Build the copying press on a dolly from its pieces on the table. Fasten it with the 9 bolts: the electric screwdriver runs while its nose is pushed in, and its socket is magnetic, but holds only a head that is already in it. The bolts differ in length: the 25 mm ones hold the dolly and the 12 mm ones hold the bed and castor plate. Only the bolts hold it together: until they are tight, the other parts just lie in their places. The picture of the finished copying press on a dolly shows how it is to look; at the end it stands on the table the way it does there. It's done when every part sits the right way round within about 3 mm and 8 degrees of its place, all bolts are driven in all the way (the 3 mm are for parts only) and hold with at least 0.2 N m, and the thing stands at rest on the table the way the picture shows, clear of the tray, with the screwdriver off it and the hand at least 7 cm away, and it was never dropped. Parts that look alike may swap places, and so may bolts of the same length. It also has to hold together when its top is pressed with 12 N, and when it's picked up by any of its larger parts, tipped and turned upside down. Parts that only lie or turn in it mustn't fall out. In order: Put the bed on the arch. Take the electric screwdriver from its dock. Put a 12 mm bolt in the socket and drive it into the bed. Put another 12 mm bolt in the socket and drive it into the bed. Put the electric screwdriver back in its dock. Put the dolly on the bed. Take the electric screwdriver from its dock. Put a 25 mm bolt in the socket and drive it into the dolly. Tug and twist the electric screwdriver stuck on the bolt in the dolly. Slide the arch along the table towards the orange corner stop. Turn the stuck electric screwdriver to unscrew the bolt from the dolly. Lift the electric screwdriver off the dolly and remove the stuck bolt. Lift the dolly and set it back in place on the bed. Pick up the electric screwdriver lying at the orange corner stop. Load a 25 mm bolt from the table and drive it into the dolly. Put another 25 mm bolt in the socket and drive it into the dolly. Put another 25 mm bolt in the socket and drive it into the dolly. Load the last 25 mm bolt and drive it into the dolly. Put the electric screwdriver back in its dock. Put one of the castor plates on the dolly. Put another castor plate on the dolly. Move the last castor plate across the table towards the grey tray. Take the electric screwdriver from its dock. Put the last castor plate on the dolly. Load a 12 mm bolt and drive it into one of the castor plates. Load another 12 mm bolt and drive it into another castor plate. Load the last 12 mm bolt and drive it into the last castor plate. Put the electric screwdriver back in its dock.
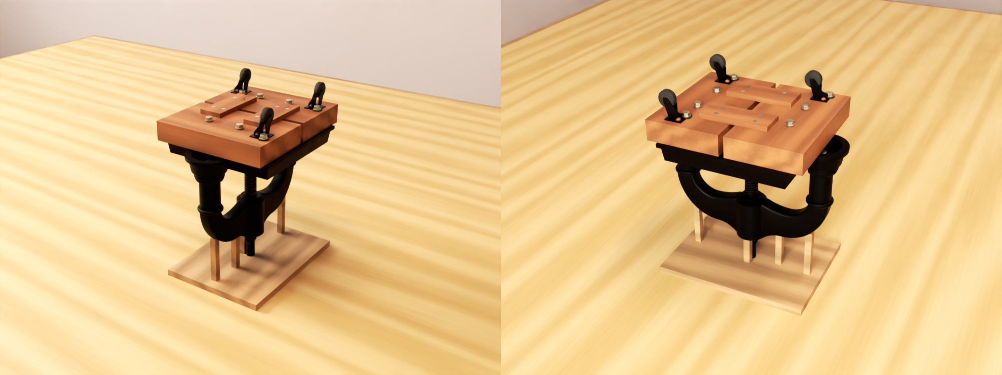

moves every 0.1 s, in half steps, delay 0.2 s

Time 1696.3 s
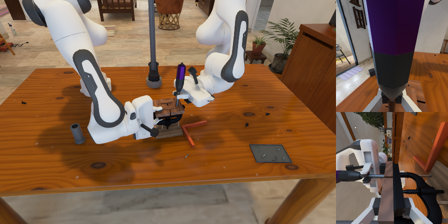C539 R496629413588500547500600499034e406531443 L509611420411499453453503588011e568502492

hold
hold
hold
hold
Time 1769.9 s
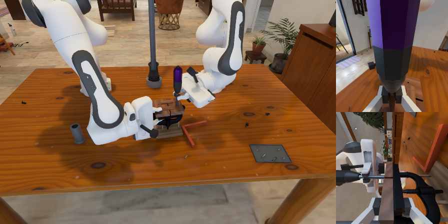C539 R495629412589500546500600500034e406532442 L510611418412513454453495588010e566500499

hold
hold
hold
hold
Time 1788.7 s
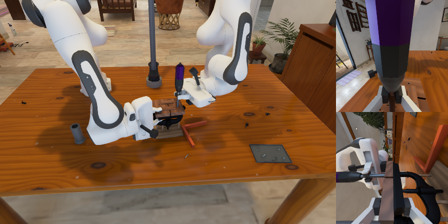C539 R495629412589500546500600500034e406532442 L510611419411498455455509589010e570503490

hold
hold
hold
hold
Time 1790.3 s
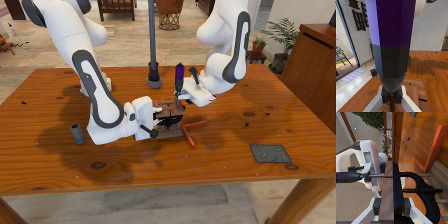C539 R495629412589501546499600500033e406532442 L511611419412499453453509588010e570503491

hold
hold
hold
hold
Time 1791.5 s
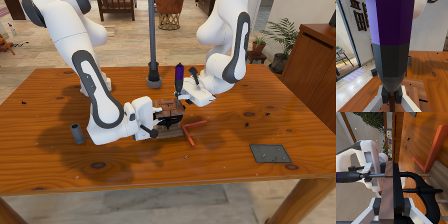C539 R495629412589500546500600500034e406532442 L511611419412498453453509588010e570503491

hold
hold
hold
hold
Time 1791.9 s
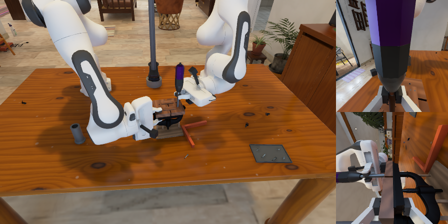C539 R495629412589501546499600500034e406532442 L511611419412499453453509588010e570503491

hold
hold
hold
hold
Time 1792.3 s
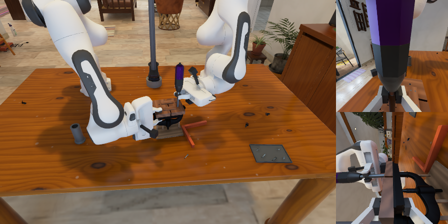C539 R495629412589501546500600500034e406531442 L511611419412498453453509588010e570503491

hold
hold
hold
L503500500499500499500
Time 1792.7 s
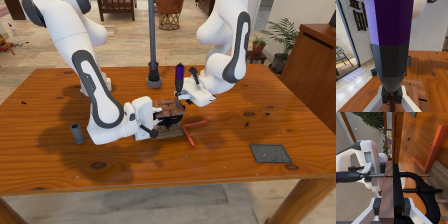C539 R495629412589500546500600500033e406532442 L511611419412499453453509588010e570503491

hold
hold
hold
hold
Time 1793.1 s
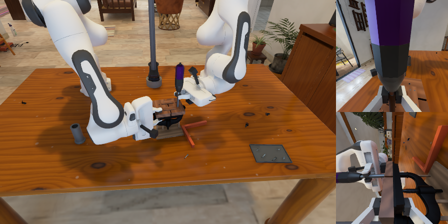C539 R495629412589501546499600500033e406531442 L511611420411499454454509588010e570503491

hold
hold
hold
hold
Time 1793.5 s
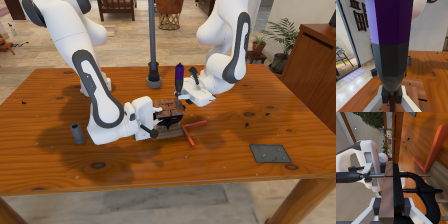C539 R495629412589501546499600500033e406532442 L511611420411499454454509588011e570503491

hold
hold
L503498500500502497519
hold
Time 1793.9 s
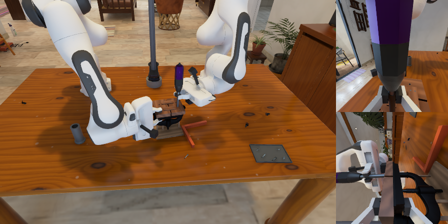C539 R495629412589500546500600500033e406532442 L511611419412498453453509588011e570503490

hold
L500500500500498500500
L499500501500500500500
L499500501501510499500
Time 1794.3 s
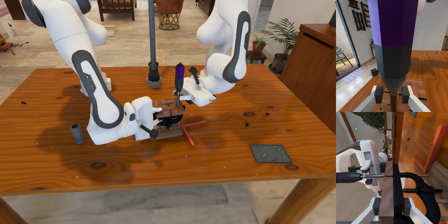C539 R495629412589500546500600500033e406532442 L511611419412499453453509588029e570503491

L499498501500522497500
L499498501499536496500
L499500504500546494500
L499502504500552494500
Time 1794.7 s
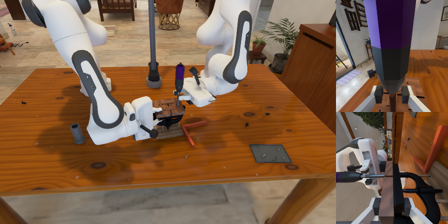C539 R495629412589500546500600500033e406532442 L511611420407500463464510593029e571503490

L499502504500554494500
L500502506500554494500
L500500506500554494500
L500502506501554493500
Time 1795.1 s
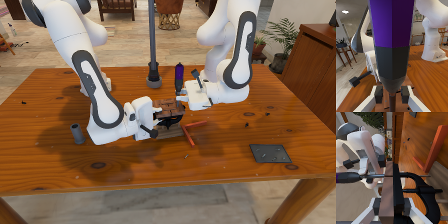C539 R495629412589500546500600500033e406532442 L510611421400504501501511599029e575506483

L499500504500554494500
L500500503500554494500
L501502504500554494500
L501502504500552494500
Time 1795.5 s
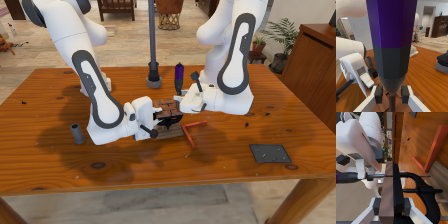C539 R495629412589500546500600500033e406532442 L510611422411509544545509589029e577513471

L501500504500552494500
L501500504501554496500
L503500503501552496500
L501500501501544496500
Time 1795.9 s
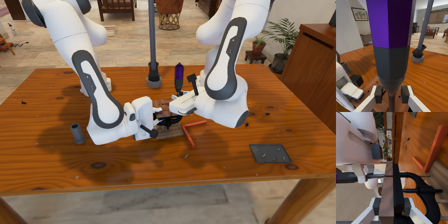C539 R495629412589500546500600500033e406532442 L511611423431513572573506568029e576519464

L500498500500532497500
L499500501500518500500
L499498501501506501470
hold
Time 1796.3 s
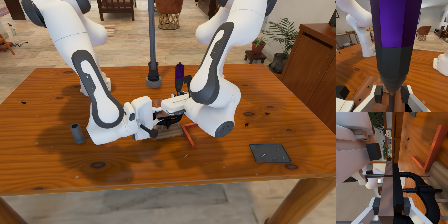C539 R495629412589500546500600500033e406532442 L512611423455514588589504545029e573527457

L500500500500500500500
hold
hold
hold
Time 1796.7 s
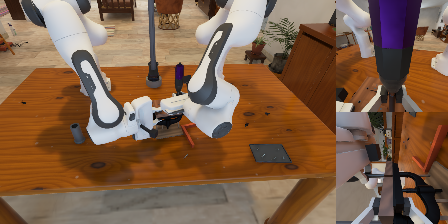C539 R495629412589501546499600500033e406532442 L512611423456514589590504544011e573528456

hold
L499500501501492501500
L499500501503484500500
L496500501503478500500
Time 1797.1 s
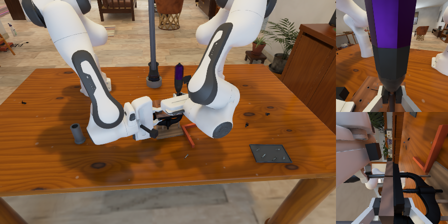C539 R495629412589500546500600500033e406532442 L512611423454514588589504546011e573527457

L494500500501470501500
L494500500501466501500
L494500500501464501500
L494498500501464501500
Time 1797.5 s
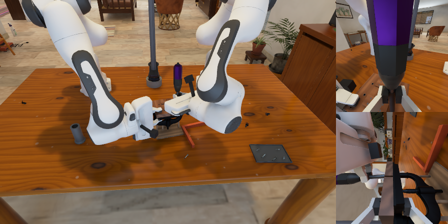C539 R495629412589500546500600500033e406532442 L511612422439514578579504561010e575523460

L494498500501464501500
L494498500500466500500
L494498500501466501500
L496498499501464501500
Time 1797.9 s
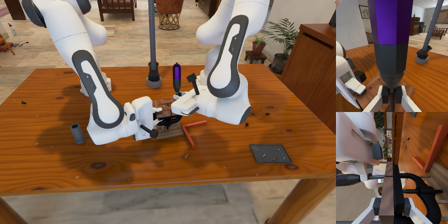C539 R495629412589500546500600499033e406532442 L510611422419514557558504581010e576515468

L496498499501464501500
L493498499500464500500
L493498499500464500500
L494498497500462500500
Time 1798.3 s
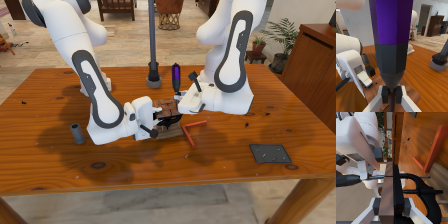C539 R495629412589500546500600500034e406532442 L510611421407514534535504594010e576510476

L496498499500462500500
L494498497499462501500
L494498497500464500500
L496498496501466501500
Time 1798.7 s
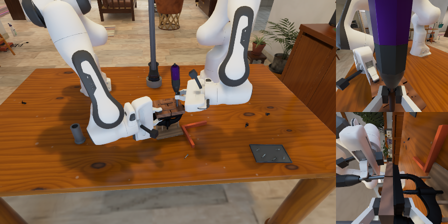C539 R495629412589500547500600500034e406532442 L510611421401514507507504600011e573505484

L497500494499464501500
L497500494499464501500
L497500494499464501500
L496498493499464501500
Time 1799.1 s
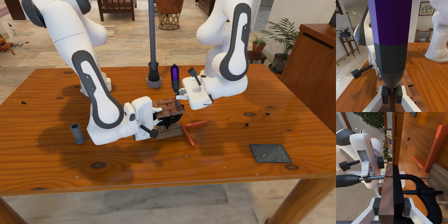C539 R495629412589500546500600500034e406532442 L510611420402514485485504599011e571503490

L497498492499464501500
L499498493500472500500
L497498494500478500500
L497498494
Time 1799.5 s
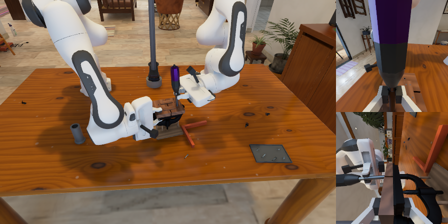C539 R495629412589500546500600500034e406532442 L510611420410514459459503591011e567500498

L499498496497494500500
hold
hold
hold
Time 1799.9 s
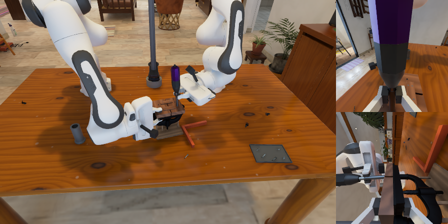C539 R495629412589500546500600500033e406532442 L510612420413514453453503588011e566500500

hold
hold
hold
hold
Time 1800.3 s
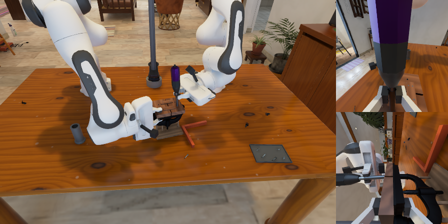C539 R495629412589500546500600500033e406532442 L510612420413514453453503588011e566500500

hold
hold
hold
hold
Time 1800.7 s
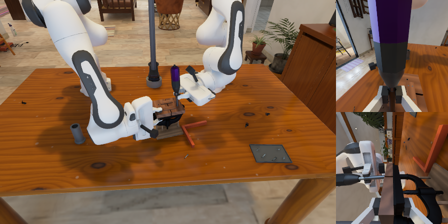C539 R496629412589500546500600500033e406532442 L510612420413514453453503588011e566500500

hold
hold
hold
hold
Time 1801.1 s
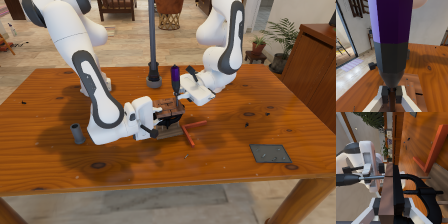C539 R496629412589500546500600500034e406532442 L510612420412514454454503589011e566500500

hold
hold
hold
hold
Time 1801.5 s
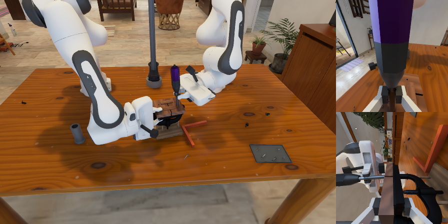C539 R496629412589500546500600500034e406532442 L510612420413514453453503588011e566500500

hold
hold
hold
hold
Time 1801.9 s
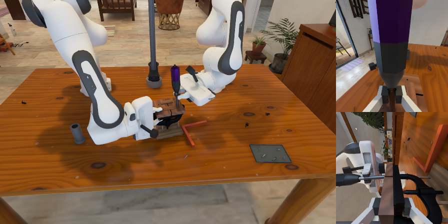C539 R496629412589500546500600500034e406532442 L510612420413514453453503588011e566500500

hold
hold
hold
hold
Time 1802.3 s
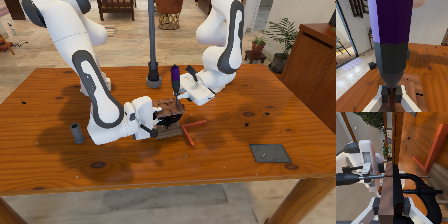C539 R496629412589500546500600500034e406532442 L510612420412514454454503589011e566500500

hold
hold
hold
hold
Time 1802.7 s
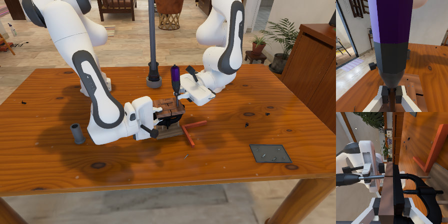C539 R496629412589500546500600500033e406532442 L510612420413514453453503588011e566500500

hold
hold
hold
hold
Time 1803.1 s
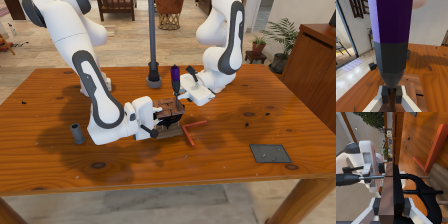C539 R496629412589500546500600500033e406532442 L510612420412513454454503589011e566500500

hold
hold
hold
hold
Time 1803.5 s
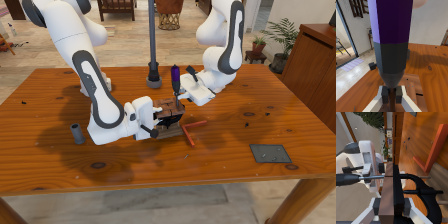C539 R496629412589500546500600500033e406532442 L510612420413514454453503588011e566500500

hold
hold
hold
hold
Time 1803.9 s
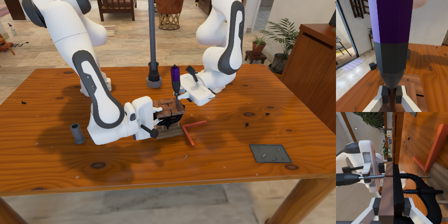C539 R496629412589500546500600500033e406532442 L510612419413514453453504588011e566500500

hold
hold
hold
hold
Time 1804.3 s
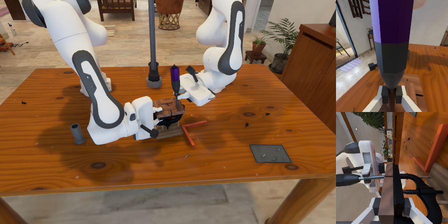C539 R496629412589500546500600500034e406532442 L510612419412514454454503589011e566500499

R500500500500500500514 L496498496500500500519
R500500500500500500510
hold
hold
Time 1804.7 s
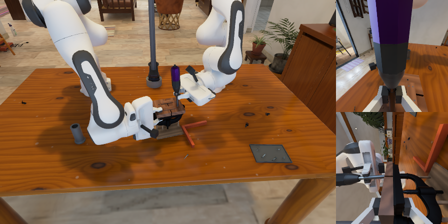C539 R496629412589500546500600500033e406532442 L510611419413514453453503588011e566500500

hold
hold
hold
hold
